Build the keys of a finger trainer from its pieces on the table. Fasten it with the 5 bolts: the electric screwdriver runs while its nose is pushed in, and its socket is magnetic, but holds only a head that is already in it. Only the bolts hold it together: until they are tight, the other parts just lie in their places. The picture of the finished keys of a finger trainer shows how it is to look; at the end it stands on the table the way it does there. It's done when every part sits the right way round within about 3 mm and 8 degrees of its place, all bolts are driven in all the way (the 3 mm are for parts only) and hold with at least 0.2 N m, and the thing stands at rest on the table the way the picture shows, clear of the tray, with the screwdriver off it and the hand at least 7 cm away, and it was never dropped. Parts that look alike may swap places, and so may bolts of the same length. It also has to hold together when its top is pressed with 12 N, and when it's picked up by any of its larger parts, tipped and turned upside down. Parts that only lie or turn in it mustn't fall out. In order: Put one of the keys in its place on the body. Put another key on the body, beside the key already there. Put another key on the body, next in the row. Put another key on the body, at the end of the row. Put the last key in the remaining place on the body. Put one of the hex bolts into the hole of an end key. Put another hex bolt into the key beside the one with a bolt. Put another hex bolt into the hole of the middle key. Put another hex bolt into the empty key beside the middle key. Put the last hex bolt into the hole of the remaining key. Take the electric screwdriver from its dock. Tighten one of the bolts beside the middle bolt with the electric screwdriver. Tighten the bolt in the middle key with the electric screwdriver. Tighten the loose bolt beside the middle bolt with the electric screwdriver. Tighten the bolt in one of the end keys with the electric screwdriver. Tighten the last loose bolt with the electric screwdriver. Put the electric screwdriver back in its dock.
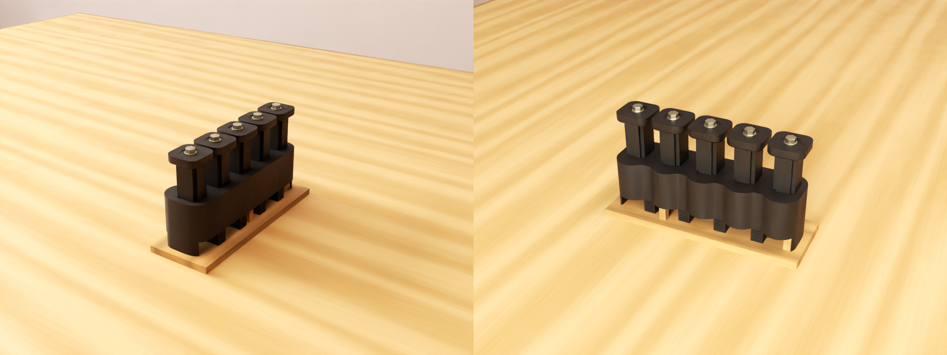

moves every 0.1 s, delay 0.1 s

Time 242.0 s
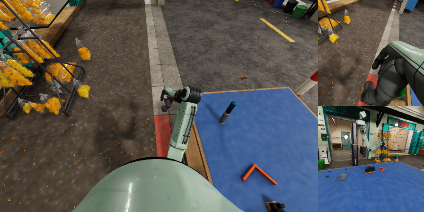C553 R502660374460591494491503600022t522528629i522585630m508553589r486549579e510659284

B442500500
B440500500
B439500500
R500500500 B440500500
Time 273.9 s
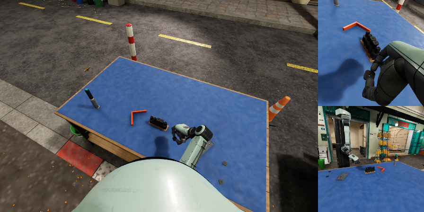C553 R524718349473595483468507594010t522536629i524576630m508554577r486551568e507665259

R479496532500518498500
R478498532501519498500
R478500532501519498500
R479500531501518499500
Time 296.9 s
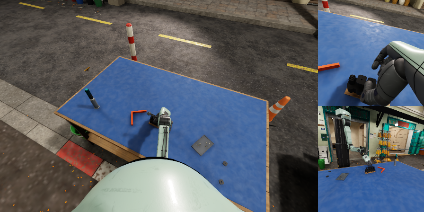C553 R497718390462590522552501585021t522528628i523585631m508552589r486548579e499665264

R536494476499516499500
R537496474499517499500
R537497472498518500500
R538498472498518499500
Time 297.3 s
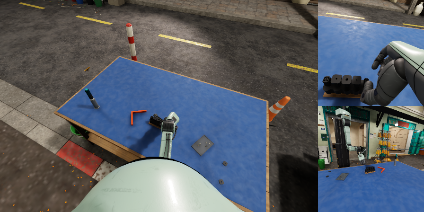C553 R513716379469590530572502569021t522528628i523585631m508552589r486548579e499666254

R539499472498518499500
R539499472499518499500
R538500474499517499500
R538502474498517499500
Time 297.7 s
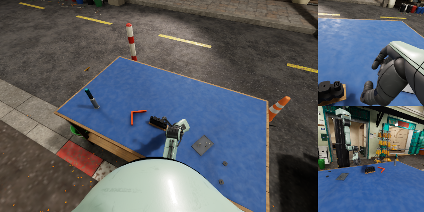C553 R530715367478591535588503547021t522528628i523585631m508552589r486548579e498667246

R539502475498518499500
R539503474498518499500
R539504473498518499500
R538504473498518499500
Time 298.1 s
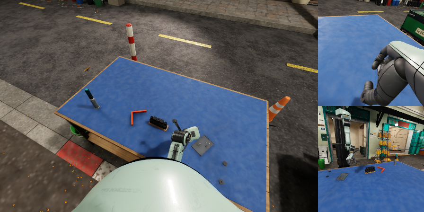C553 R548716355488592538597504522021t522528628i523585631m508552589r486548579e497667242

R538505475499518499500
R538506475498518499500
R538507475498518499500
R538508476498518499500
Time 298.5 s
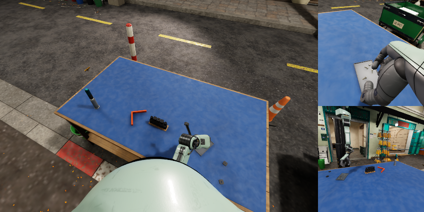C553 R568718342500593538600504492022t522528628i523585631m508552589r486548579e497667243

R538508476498518499500
R538509475498518499500
R538511475498518499500
R538513475498518499500
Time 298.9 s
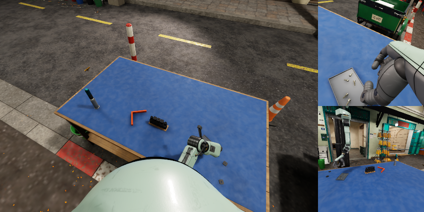C553 R583722333509593535595503468022t522528628i523585631m508552589r486548579e499667246

R538515476498518499500
R536519477498518499500
R535523478498517499500
R530525481498513499500
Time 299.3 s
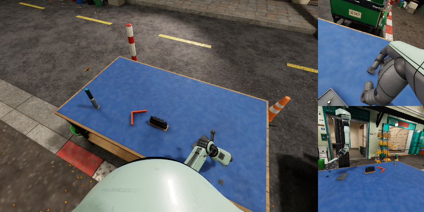C553 R601731320519594529581502442022t522528628i523585631m508552589r486548579e507666254

R520525487499509499500
R511523493499506499500
R505518496499503499500
R502511499
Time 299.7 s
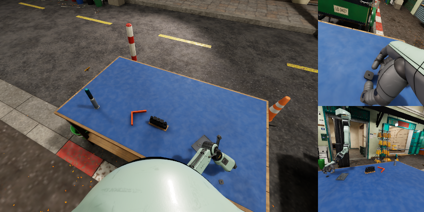C553 R608740316522594526575500434022t522528628i523585631m508552589r486548579e511665258

hold
hold
hold
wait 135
R502503498
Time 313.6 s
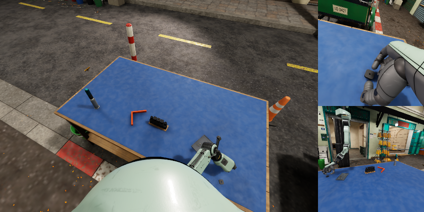C553 R608742316523594526575500434022t522528628i523585631m508552589r486548579e512665259

R506508494
R509511492
R508511492
R505508495
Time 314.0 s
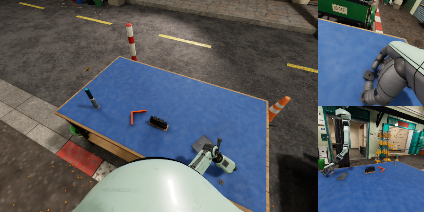C553 R610745314523594526575500434022t522528628i523585631m508552589r486548579e514664260

R502505498
R500504499
R500502500
R500501500
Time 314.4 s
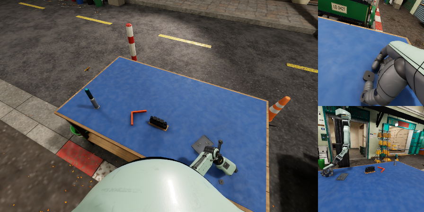C553 R612748313523594526575500434022t522528628i523585631m508552589r486548579e515664260

hold
R499501500
hold
hold
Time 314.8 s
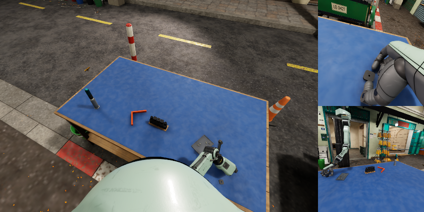C553 R612748313523594526575500434022t522528628i523585631m508552589r486548579e515664260

hold
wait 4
R501499501
Rt500503500i500497500
Rt500506500i501493500
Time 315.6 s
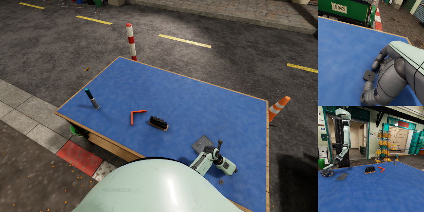C553 R612748313523594526575500434021t522528628i523585631m508552589r486548579e515664260

R500500500t500510500i501495500
Ri501495500
Rt500501500i500499499
Rt500496499i500497499m500500499r500500499
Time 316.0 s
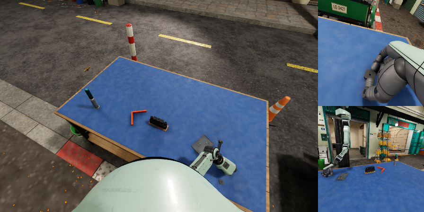C553 R612748313523594526575500434009t522536629i524578631m508552589r486548579e515664260

Rt500497499i500496499m500499496r500500496
Rt500500499i500495499
Rt500502499m500500496r500500496
Rt500503499i500497499m500500496r500500497
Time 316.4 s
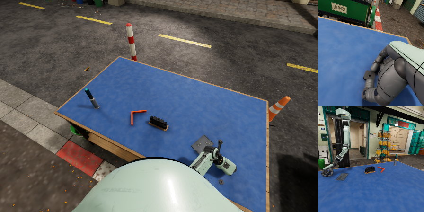C553 R612748313523594526575500434010t522533628i524575630m508551586r487549576e515664260

Rt500503499i501496499m500500496r500500497
Rm500500496r500501497
Rm500500496r500501497
Rr500501497
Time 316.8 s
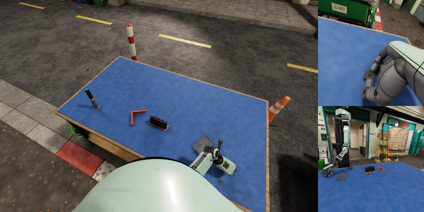C553 R612748313523594526575500434010t523535629i524575630m508552581r486549572e515664260

Rm500501498r500501497
Rm500501498r500501498
Rm500502498r500501499
hold
hold
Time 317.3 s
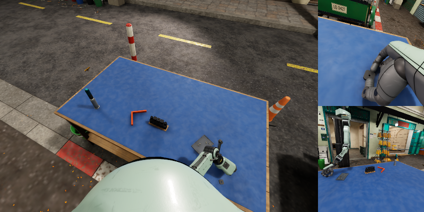C553 R612748313523594526575500434011t523535629i524575630m508553577r486551569e515664260

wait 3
R500496500
R500486500
R496475502500498500500
R489466506500495500500
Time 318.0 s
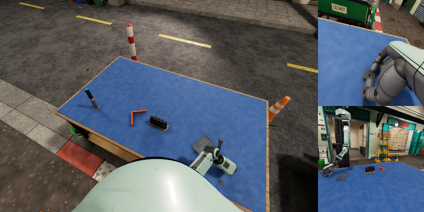C553 R611744313523594526575500434011t523535629i524576631m508554577r486551569e513665258

R481464511499492500500
R473466519499488501500
R466470524499485501500
R463475527499484501500
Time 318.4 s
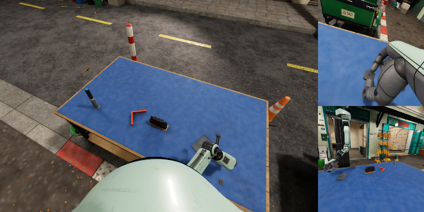C553 R604730318519594527583500444011t523535629i524576631m508554577r486551569e507666254

R461480528499482502500
R459482530499481502500
R458484530499481502500
R458487530499481502500
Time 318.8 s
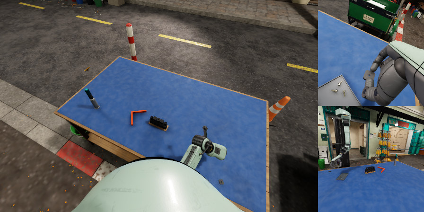C553 R584719332509595529595500470011t523535629i524576631m508554577r486551569e500667248

R458490529499481502500
R459490528499481501500
R459492528499481502500
R459494529499481502500
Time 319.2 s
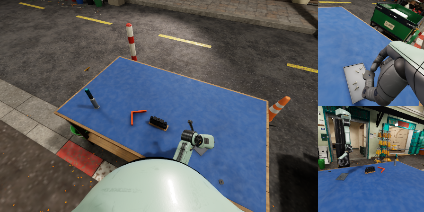C553 R565714344500596528600500498011t523535629i524576631m508554577r486551569e499667246

R458496530499481502500
R457497531499481502500
R457497531499481502500
R457497530499481502500
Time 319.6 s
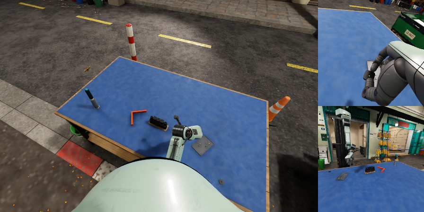C553 R548713355492597525597502523011t523535629i524576631m508554577r486551569e499667248

R457498530499481502500
R457500531500481502500
R457501531499481502500
R457502530499481502500
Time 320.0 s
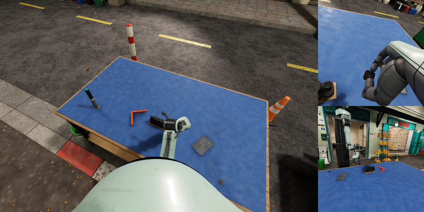C553 R529712368484597520587504549011t523535629i524576631m508554577r486551569e499666254

R456504530499481502500
R456506530499481502500
R457508530499481502500
R459511529499481502500
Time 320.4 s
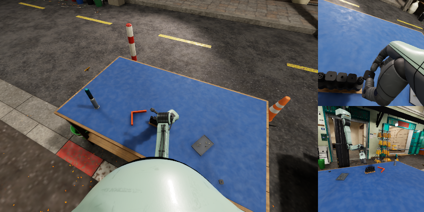C553 R509714381478597512570507571011t523535629i524576631m508554577r486551569e499665264

R463512526500484502500
R470513521500487502500
R479513514500491501500
R488512508500495501500
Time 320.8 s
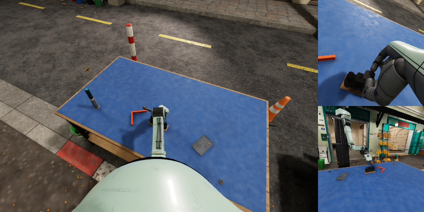C553 R492720392474596503548510587011t523535628i524576631m508554577r486551569e497661276

R494510504500497501500
R498505502
R500501500501500500500
hold
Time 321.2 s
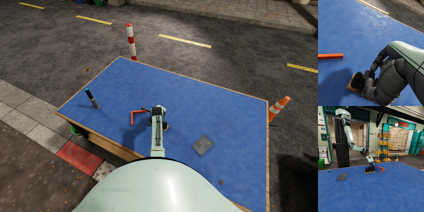C553 R490723394473596502545511589011t523535628i524576631m508554577r486551569e497661278

hold
hold
hold
hold
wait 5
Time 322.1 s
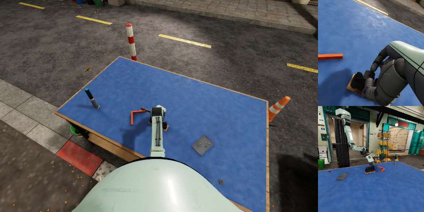C553 R490723394473596503545510589011t523535628i524576631m508554577r486551569e497661277

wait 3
Rt500501499
Ri501495497
hold
Ri500495498
Rt499502499
R499500501
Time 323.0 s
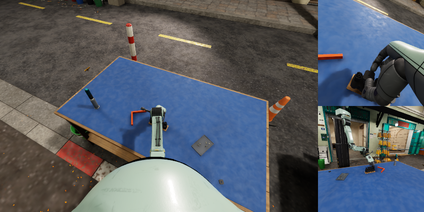C553 R490723394473596503545510589011t523534629i524575630m508554577r486551569e497661277

R495501503501500502500
R491502505502501503500
R490504505503501504500
R491504506503500504500
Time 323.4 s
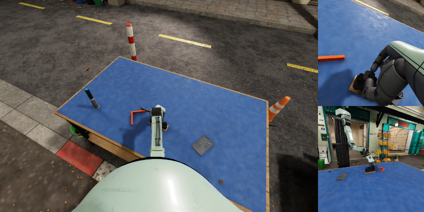C553 R488724395471596504546510588011t522534629i524575630m508554577r486551569e496661278

R493505504502500503500
R495504503
R497504501501501501500
R499504499
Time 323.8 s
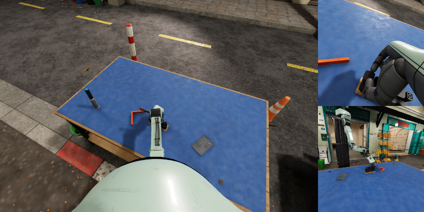C553 R484726397467594507545509589011t522534629i524575630m508554577r486551569e496661279

R500504498
hold
R500501499
hold
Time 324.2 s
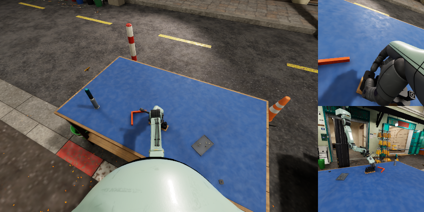C553 R484727397466594508546509588011t522534629i524575630m508554577r486551569e496661278

R500500500
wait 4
Rt500503498
hold
hold
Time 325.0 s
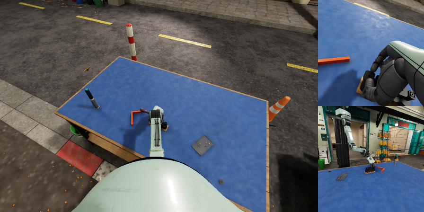C553 R484727397466594508546509588011t522534629i524575630m508554577r486551569e496661278

Ri501496498
hold
hold
hold
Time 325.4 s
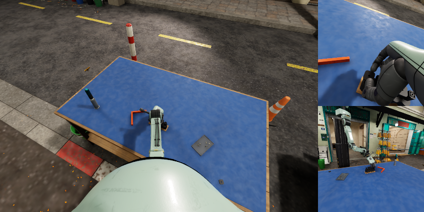C553 R484727397466594508546509588011t522535629i524575630m508554577r486551569e496661278

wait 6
R500500500498499502500
R501501501496498504500
R501501501497498504500
R501500499
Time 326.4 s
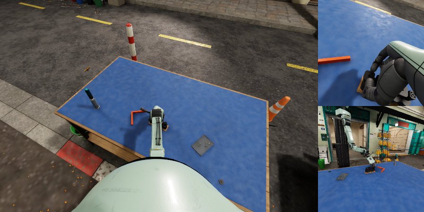C553 R484727397463593504544514589011t522535629i524575630m508554577r486551569e497660281

hold
R500500498
R500500498502500501500
R501501498504500501500
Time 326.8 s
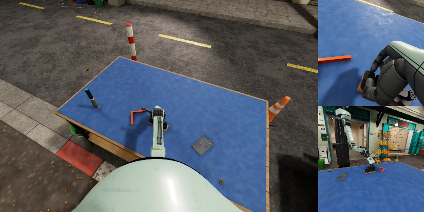C553 R484727397462592504543514589011t523535629i524575630m508554577r486551569e497660280

R501501499505500502500
R501500499506500502500t500503499i500495499
R501501499506500502500
R501501499506500502500t500504498
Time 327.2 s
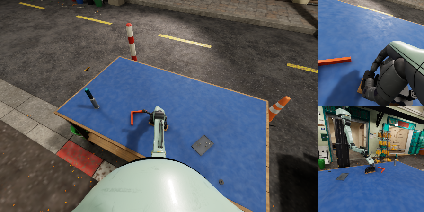C553 R484728396460591510543509590010t523535629i524575630m508554577r486551569e497662276

Ri501495498
hold
hold
hold
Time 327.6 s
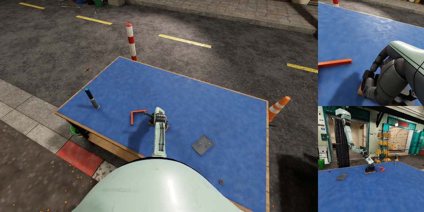C553 R484728396458590515543505590009t523535629i524574631m508554577r486551569e498662274

hold
hold
Rt500503499
hold
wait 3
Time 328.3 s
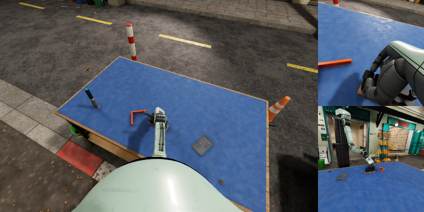C553 R485728396458590515543505590009t523535629i524574631m508554577r486551569e498662274

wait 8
R499501500501497500500
R498501500501495500500
hold
hold
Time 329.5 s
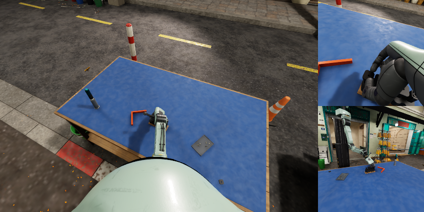C553 R484728396458589514539504592010t523535629i524574631m508554577r486551569e498662274

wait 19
Rt500502499
Rt500501499i500498499
Rt500499500i500501500
hold
Rt500498500i500501500
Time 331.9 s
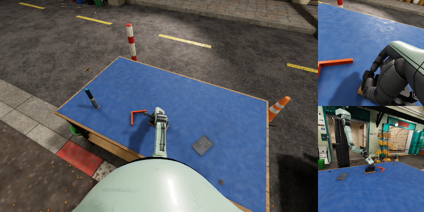C553 R484728396457589514539504592010t522535629i524575631m508554577r486551569e498662274

R499500500i500501500
Rt500497500i500503500
Rt500498500i499504500
Rt500499500m500500501r500500501
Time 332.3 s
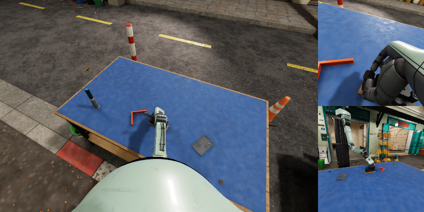C553 R484728396457589514539504592013t522533629i524576631m508554577r486551569e498662274

Rt500501500m500499506r500498506
Rm500500507r500499506
Rm500500507r500499507
Rm500500507r500499506
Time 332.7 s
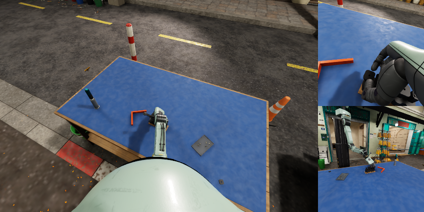C553 R484728396457589514539504592015t522532629i523580631m508553582r487549573e498662274

hold
Rm500499504
hold
hold
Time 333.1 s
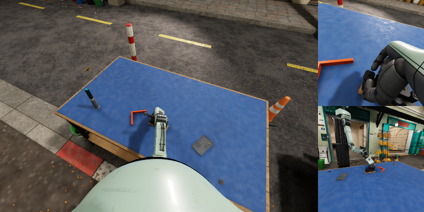C553 R484728396457589514539504592014t522533629i523580631m508552589r487548579e498662274

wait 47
Ri500501500
R500499500t500497500i500503500
R500497500t500499500i500501500
R499495500t500497500i500503500
R499493499t500496500i499503500
R499490499
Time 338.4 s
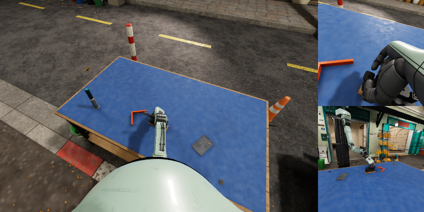C553 R484727396457589514539504592017t522531629i523582631m508552589r487548579e498662274

R500487499t500498500
R504486496
R509486491499499500500
R517488482500498500500
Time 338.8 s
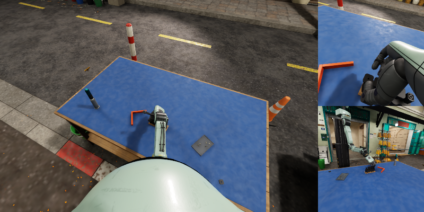C553 R484721395458589514539504592021t522528629i522585631m508552590r487548579e498663272

R524490474500497500500
R530493469500496499500
R535495466500496499500
R537497465500496499500
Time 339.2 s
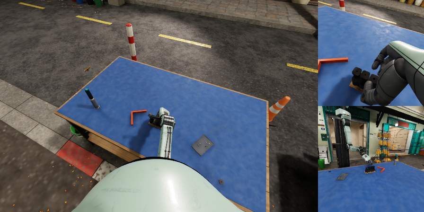C553 R494717385458590512535503594021t522528629i522585631m508552590r487548579e500665262

R537497465500496499500
R537498464499496499500
R537499463499496499500
R537499464500495499500
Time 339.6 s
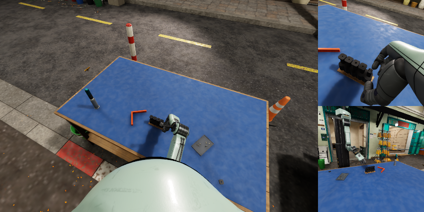C553 R511715369459590510530503595021t522528629i522585631m508552590r487548579e500667252

R536500464500495499500
R535502465499496499500
R535502466499496499500
R537503465499496499500
